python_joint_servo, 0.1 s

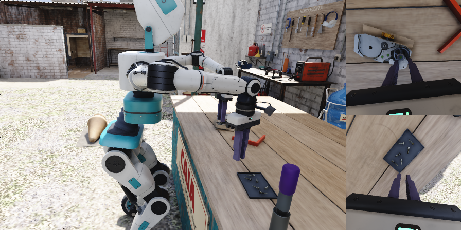R joints 120 73 -125 99 -82 83 78, 432 -436 87, 0 0 -100, -82 -57 0, 17. L joints 99 18 -104 88 -81 79 81, 476 48 67, 1 0 -100, 21 -98 0, 31. Torso joints 272. Base. Camera 166 -1172 479, 2 95 -31, 100 -2 3
right.servo_j([2.093, 1.271, -2.178, 1.721, -1.437, 1.444, 1.360])
right.gripper.move(0.017)
left.servo_j([1.727, 0.306, -1.813, 1.538, -1.419, 1.379, 1.407])
left.gripper.move(0.031)
torso.move(0.272)
base.move(0.000, 0.000, 0.000)

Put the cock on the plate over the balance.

left.servo_j([1.717, 0.294, -1.821, 1.529, -1.429, 1.375, 1.403])
left.gripper.move(0.021)
